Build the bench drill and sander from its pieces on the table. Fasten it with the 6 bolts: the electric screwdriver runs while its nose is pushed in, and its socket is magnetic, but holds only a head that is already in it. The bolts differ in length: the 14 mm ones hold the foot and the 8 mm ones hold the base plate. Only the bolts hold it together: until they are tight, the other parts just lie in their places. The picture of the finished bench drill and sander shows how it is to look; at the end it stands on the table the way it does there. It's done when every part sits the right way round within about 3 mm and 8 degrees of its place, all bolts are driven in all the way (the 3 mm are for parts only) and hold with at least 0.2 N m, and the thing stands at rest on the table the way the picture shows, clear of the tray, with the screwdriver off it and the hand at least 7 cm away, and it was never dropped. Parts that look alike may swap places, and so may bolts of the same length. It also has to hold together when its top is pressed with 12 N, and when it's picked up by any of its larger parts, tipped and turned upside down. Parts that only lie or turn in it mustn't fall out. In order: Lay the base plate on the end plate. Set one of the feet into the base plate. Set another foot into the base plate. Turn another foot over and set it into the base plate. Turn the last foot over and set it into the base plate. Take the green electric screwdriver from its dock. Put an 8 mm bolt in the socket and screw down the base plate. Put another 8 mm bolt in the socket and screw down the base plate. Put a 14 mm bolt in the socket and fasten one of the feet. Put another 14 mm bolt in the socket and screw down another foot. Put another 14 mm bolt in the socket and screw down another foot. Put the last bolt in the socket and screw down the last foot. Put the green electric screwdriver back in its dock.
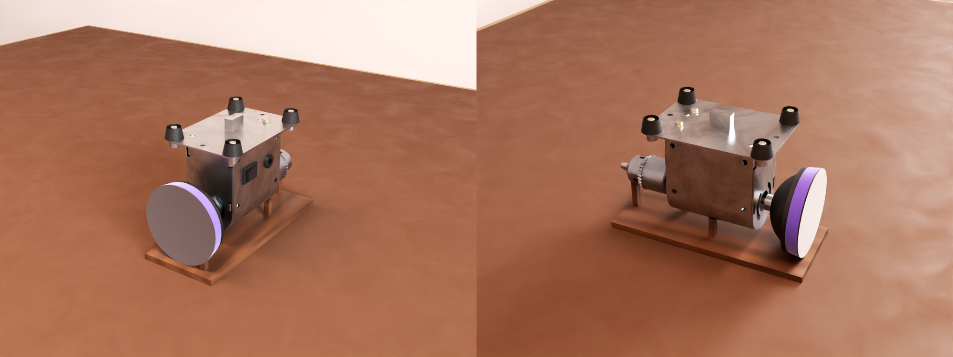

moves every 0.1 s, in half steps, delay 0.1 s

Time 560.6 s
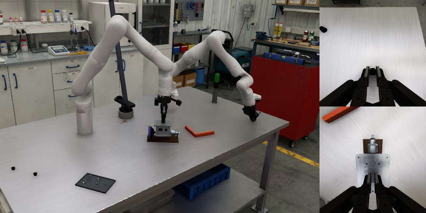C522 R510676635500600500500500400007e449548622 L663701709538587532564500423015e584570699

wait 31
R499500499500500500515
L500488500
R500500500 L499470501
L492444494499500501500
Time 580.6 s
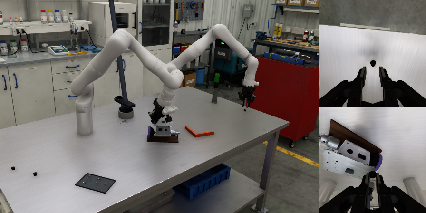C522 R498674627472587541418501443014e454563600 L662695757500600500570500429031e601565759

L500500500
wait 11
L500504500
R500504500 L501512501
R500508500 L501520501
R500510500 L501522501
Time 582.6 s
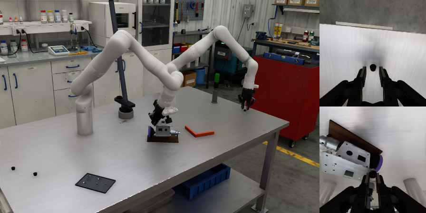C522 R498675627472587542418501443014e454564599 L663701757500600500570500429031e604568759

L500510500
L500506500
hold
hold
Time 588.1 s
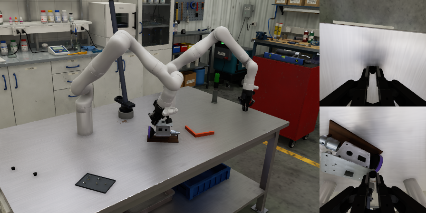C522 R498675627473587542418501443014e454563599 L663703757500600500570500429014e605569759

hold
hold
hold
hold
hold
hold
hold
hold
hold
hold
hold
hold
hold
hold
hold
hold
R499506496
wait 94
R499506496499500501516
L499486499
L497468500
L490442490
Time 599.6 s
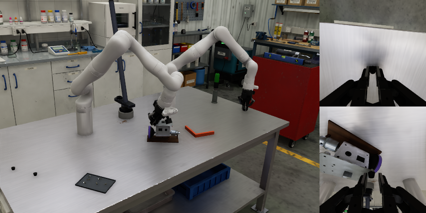C522 R498676627472587542418501443030e455564599 L663699757500600500570500429014e603567759

L477430475
L456434457
R499504499 L435452446
R499490499 L421474440
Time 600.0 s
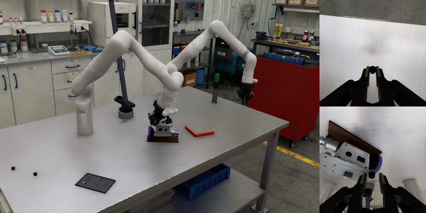C522 R498676627472587542418501443030e455564599 L654687749500600500570500429014e593556755

R499470499 L419484436
R489444491 L417490433
R474432481500498500500 L417488433
R447448462500494500500 L418484434
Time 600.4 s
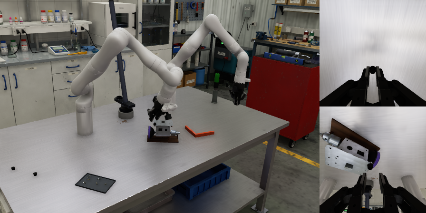C522 R495666625472587541418501443030e449558601 L636684735500600500570500429014e582548748

R426476452500490500500 L417484436e443468463
R415504440499490501500 L414484436
R418516437500490500500 L411482436
R418518437500490500500 L412482434
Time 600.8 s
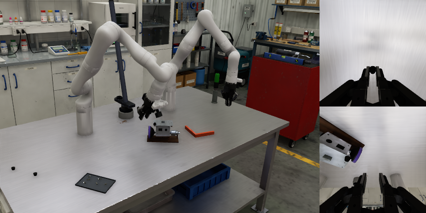C522 R479664613470587539422501437030e438553598 L618680721500600500570500429014e569541742

R415514437499490501500e451490478 L414484433
R415514440499490501500 L415486432
R414516439500490500500 L418486429
R411516439500490500500 L418486432
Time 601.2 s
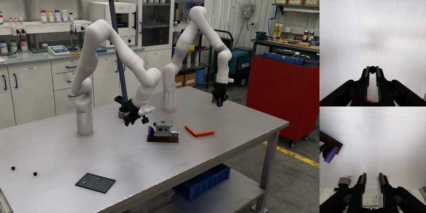C522 R463667601467587536426501432030e431552595 L602677709500600500570500429014e560538738

R408514438497488500500 L417484436
R412516440497488500500 L417482436
R418518440500490500500 L418482434
R418522440500490500500 L419484433
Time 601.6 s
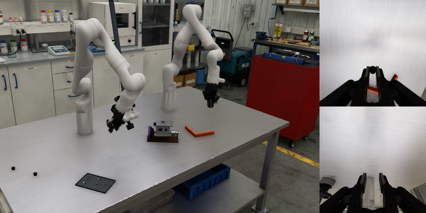C522 R444671589465588533432501426030e421550592 L584674695500600500570500429014e551535734

R417524439499490501500e462508475 L422486433
R415522437499490501500 L424486432
R414520439499490501500 L419486433
R415518437499488501500 L418484434
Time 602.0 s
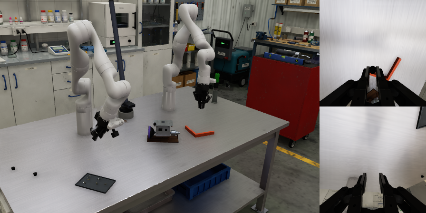C522 R426676575463587531438501422030e412552587 L567671681500600501570500429014e544534731

R417516436499488501500 L417484439
R418514437500490500500 L417486436
R415512440499490501500 L418488434
R412514440499490501500e458514479 L420488430
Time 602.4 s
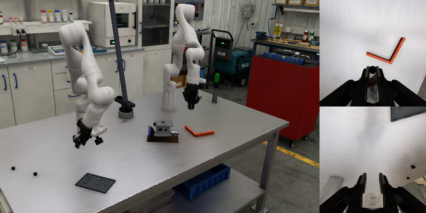C522 R408679562460587528444501417030e405554583 L550667667500600501570500429014e539535725

R411516439499490501500 L418486432
R411516439501490501500 L417486430
R415516440500488500500 L417490430
R414516441499490501500 L426512437
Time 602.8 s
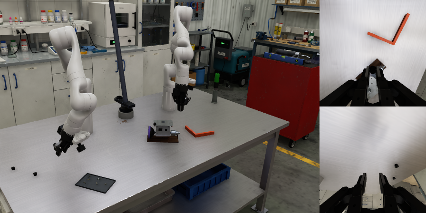C522 R389682549458587526450502413030e396557578 L532665652500600501570500429014e535537716

R415516440499490501500 L440536449e473526440
R422530450500492503500 L464548468
R432546463499494501500 L486544486
R455552482 L500530497
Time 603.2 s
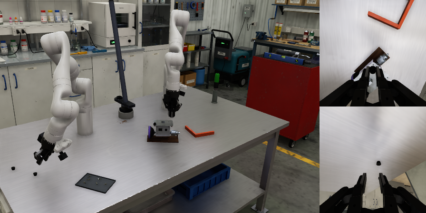C522 R372688538456587523456501410030e388563573 L521672643500600501570501429014e530542704

R475542494e485524481
R496526501
hold
R503500500
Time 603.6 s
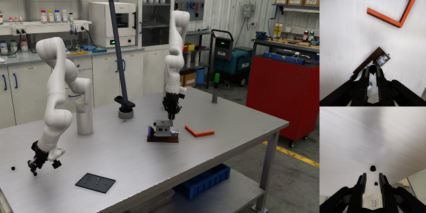C522 R367695536456587522456501410030e384568569 L522674643500600500570500429014e530543702

hold
hold
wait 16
R497502500 L500502500
R494508500 L500504500
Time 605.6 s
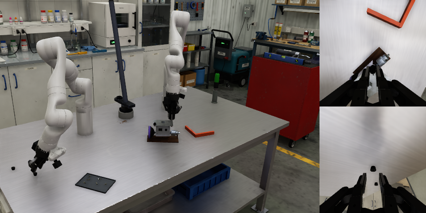C522 R367695536455587522457500410030e385568569 L522674643500600500570500429014e530543702

R491514503 L500506497
R490516504 L500508497
R489516505 L500508500
R489516505 L500508500
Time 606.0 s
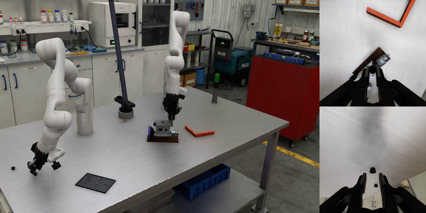C522 R366698537456587522457500410030e384569568 L522675643500600501570500429014e530544701

R491514505 L500506500
R494510503
R496506501
hold
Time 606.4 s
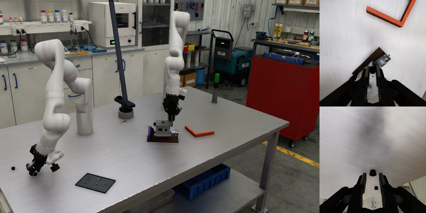C522 R364701538455587522457500410030e383570567 L522676643500600500570500429014e530544701

hold
R501500499500500500470
hold
hold
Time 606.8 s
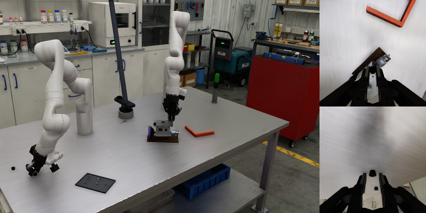C522 R364701538455587522457500410016e383570567 L522676643500600500570500429014e530544701

hold
hold
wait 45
R500496500 L501502501500500500516
R501478501
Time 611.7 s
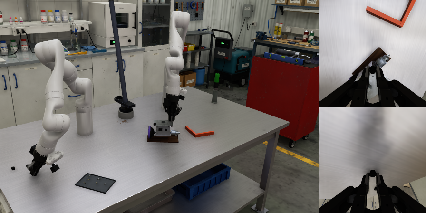C522 R364701538455587522457500410015e383570567 L522676643500600500570500429017e530544701

R506454506501500499500
R517430512503498497500
R533424521507496493500
R561434533514494486500
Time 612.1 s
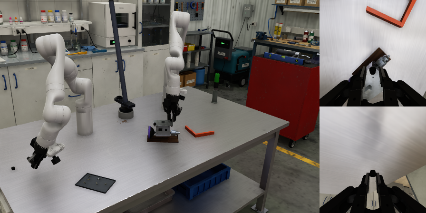C522 R366690540457587522458502409015e383565572 L522677643500600500570500429030e530544701

R580450546520494481500e494478522 L500494500
R592462550522492476500 L499476501
R594466549522490476500 L499458499500498503500
R594470549522490474500 L502454496497490511500
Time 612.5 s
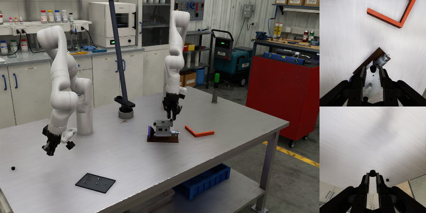C522 R386679550469589532466522408015e383558579 L522672643499600500571500429030e530543704

R594470546520490472500 L504462499498484521500
R594470546520490472500 L504470499498480527500
R595474547520490472500 L503478497498480530500
R594476549519492471500e490506496 L503480497498478532500
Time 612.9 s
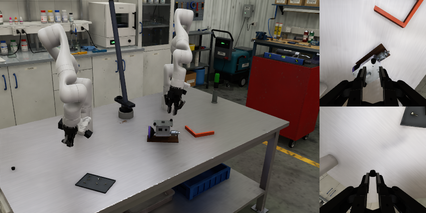C522 R405672560483589543480539410015e384556580 L522665642483598497578512439030e538541709

R594476549516492471500 L504478499501478533500
R592472550516490471500 L506478497501478533500
R592468550515490469500 L506480494502480534500
R594470552513492468500 L506482494503480533500
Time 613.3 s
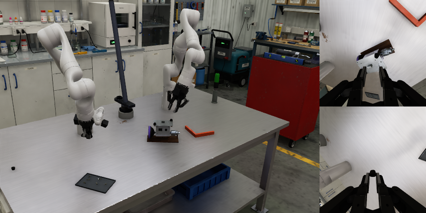C522 R425666570498586551496551414015e383556580 L523660642462592493582531452030e547542712

R596474552513492468500 L507482496505480534500
R598472550513492468500e492512488 L506480497505480534500
R595468547512492466500 L510482496506482533500
R594464546509494466500 L509482495508484534500
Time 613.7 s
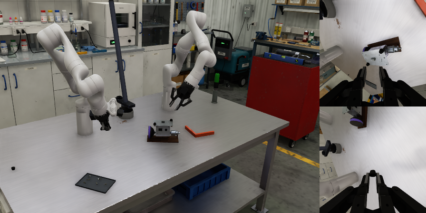C522 R445660581513580559514557419015e382558579 L524656641443581489579551465030e557545712

R592466545509494466500 L511482495508482534500
R592468545509494466500 L511482495511484534500
R592472545508494465500 L511482495511486534500
R597470546506494466500 L514484495511486534500
